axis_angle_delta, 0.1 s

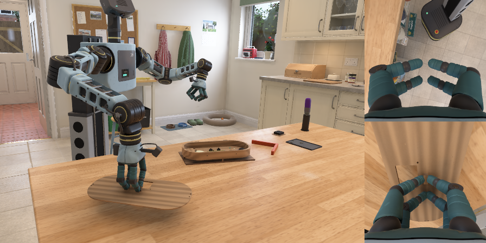R 406 -605 838, 3 2 -100, 0 -100 -2, 1, tips 18 -7 130, 19 10 131, -19 8 129, -19 -1 128. L 402 289 933, -17 -30 -94, -86 50 0, 8, tips 19 12 109, 19 -12 109, -19 -12 109, -19 12 109. Base. Camera 724 -1307 1228, -23 94 -25, 97 25 2

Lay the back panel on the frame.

right position: 2.1 3.8 0.1; rotation: 0.02 0.03 1.00 2.8; gripper: 0.0; thumb: 0.0 2.6 -1.6; index: 0.0 -4.1 -3.4; middle: 0.0 -3.5 -2.7; ring: 0.0 3.2 -2.8
left position: 0.0 0.0 0.0; rotation: -0.86 -0.34 0.38 0.1; gripper: 0.8; thumb: 0.0 0.0 0.0; index: 0.0 0.0 0.0; middle: 0.0 0.0 0.0; ring: 0.0 0.0 0.0
base: 0.0 0.0 0.0
